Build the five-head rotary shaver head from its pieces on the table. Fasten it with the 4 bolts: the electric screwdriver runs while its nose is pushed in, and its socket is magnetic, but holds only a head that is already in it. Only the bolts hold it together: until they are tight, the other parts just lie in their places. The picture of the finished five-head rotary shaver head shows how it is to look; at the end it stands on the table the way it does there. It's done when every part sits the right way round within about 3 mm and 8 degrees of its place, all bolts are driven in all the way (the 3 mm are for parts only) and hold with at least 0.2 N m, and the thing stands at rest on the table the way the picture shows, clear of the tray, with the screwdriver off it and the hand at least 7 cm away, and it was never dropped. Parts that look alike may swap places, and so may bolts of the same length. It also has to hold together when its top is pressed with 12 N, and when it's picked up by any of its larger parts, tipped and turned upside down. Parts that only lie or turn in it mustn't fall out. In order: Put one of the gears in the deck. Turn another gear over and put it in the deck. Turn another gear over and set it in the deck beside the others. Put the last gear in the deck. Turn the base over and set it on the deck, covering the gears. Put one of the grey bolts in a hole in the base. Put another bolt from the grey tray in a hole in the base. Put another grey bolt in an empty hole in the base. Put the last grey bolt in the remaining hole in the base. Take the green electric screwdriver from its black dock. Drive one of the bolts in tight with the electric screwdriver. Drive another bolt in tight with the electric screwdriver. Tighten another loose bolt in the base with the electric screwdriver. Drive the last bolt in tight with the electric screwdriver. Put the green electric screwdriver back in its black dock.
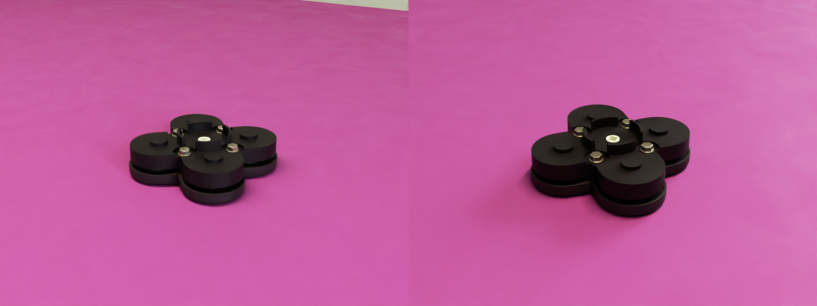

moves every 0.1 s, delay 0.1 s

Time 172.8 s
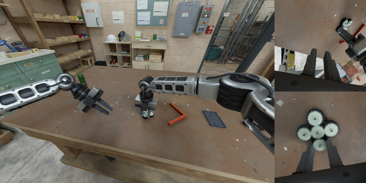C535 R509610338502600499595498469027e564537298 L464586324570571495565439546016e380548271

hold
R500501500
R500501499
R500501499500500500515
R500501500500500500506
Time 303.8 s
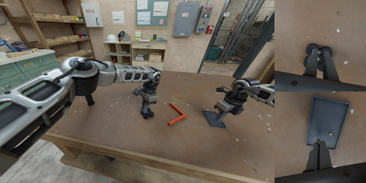C535 R607605329500600500597500524002e619544258 L506601342485599494458499591012e459529304

hold
hold
hold
hold
hold
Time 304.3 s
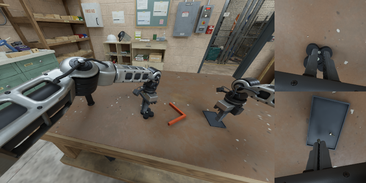C535 R607605329500600500597500524002e619544258 L506601342485599494458499591012e459529304

hold
hold
hold
hold
hold
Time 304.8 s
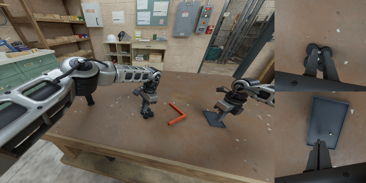C535 R607605329500600500597500524002e619544258 L506601342485599494458499591012e459529304

hold
hold
hold
hold
hold
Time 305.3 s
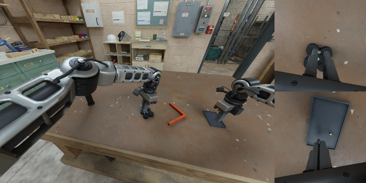C535 R607605329500600500597500524002e619544258 L506601342485599494458499591012e459529304

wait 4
R499500500
R493499500501499501500 L499499499499496499500
R485498499502498502500 L499497497498491498500
R473496498505496504500 L498494494497484496500
R461495497507495506500 L498492492496478495500
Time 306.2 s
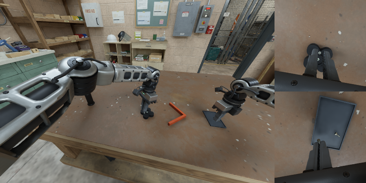C535 R601605328497600504596502527002e620545256 L506600341489599489447503585012e456529304

R453493495508494506500 L497490491494474495500
R451493495508493507500 L497490490492472495500
R450494496509493507500 L497489490491471495500
R449494496509494507500 L497489491491471496500e481494500
R449494495509494506500e500500502 L496489490490472498500
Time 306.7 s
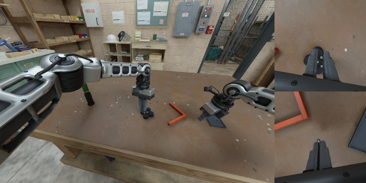C535 R575601326484597518592508539002e621545254 L505594336507597475413518546012e446526305

R450494495510493506500 L496489490489472498504
R449492496510493506500 L497488490487472499500
R448492496510494506500 L497488490486473500497
R448492497510494506500 L497489490485474501500
R449492497510494505500 L496489490485474501500
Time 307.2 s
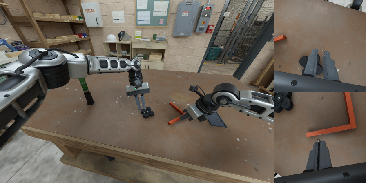C535 R548596323471590533586508551002e619546259 L503587331524589461403524493013e437524305

R450493496510494505500 L497489490484474502500
R451493494511494505500 L497488491483475502500
R451493494511494505500e485508519 L497488491482477503500
R451493495511494505500 L497489491482478503504
R453492496511495504500 L500494490484482503500
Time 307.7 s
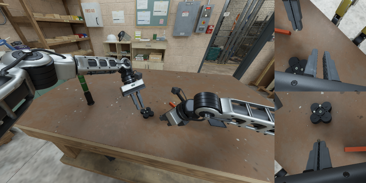C535 R521593320460579546579505561002e611552269 L501582326541576450416510446017e428525304

R457492496510496504500 L502500490487486503497
R466493497508497503500 L504504491493492502500
R477495498506497502500 L504506493497497501500
R488497499 L503504495499499500500
hold
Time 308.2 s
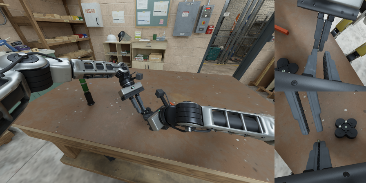C535 R506590319453571553575500566002e602557276 L503583321546571447425500434014e426527304

L500500500
hold
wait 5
L501502499
L503503497
L504505496
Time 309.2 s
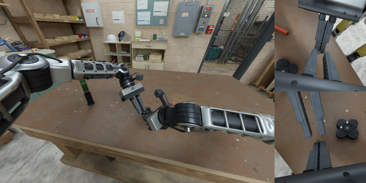C535 R506590319453571553575500566002e602557277 L503584321546571447425500434014e426527304

L505506495
L505506496
L504504497
L502503498
L501502498
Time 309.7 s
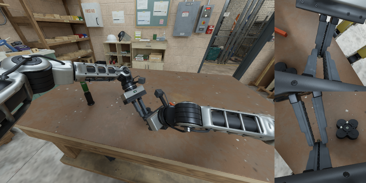C535 R506590319453571553575500566002e602557277 L505586319546571447425500434014e426528304

L501502498
hold
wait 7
L500499500
L499498501
R500500500 L499498502
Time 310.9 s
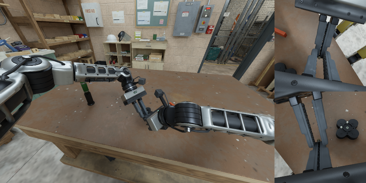C535 R506590319453571553575500566002e602557276 L505586319546571447425500434014e426528304

hold
hold
L500499500500500500486
hold
L500500500
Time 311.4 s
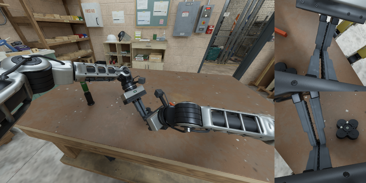C535 R506590319453571553575500566002e602557277 L505586319546571447425500434006e426528304

hold
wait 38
R500500500500500500514
R500500500500500500510
R500500499
R503498496 L499499502502500501500
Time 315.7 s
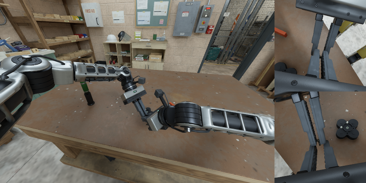C535 R506590319453571553575500566012e602557276 L505586319546571447425500434006e426528304

R507497493 L499498505504501502500
R515495490500500499500e513490491 L501502510509502504500
R523496489499499497500 L504508514514504507500
R533498493497498495505 L507513516519505511500
R541501499495497493503 L510516518523506513500
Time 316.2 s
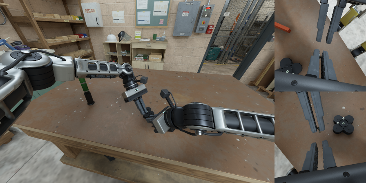C535 R513587314455573552575499567014e610552270 L506587324538582457422504438006e432522304

R546504505494496492500 L512519518525507515500e534478498
R548506509494496491500 L512519519524507515500
R549508509494496490500 L511517519523507515500
R549509508493496490500 L510516519522507516500
R550507508493495491500 L509514517520507515500
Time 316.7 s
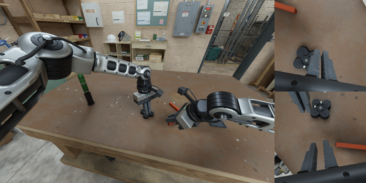C535 R538591318464584541569494572015e620545256 L512597334509599494413505451006e452515302

R551506507494495491503 L508514513516506512500e530504495
R551507508494495491500 L505514509511504508500
R551507509493495491500 L502514505506502504500e508512501
R551507508493495491500e502494495 L501510503
R550509507493495491500 L500507501e498510504
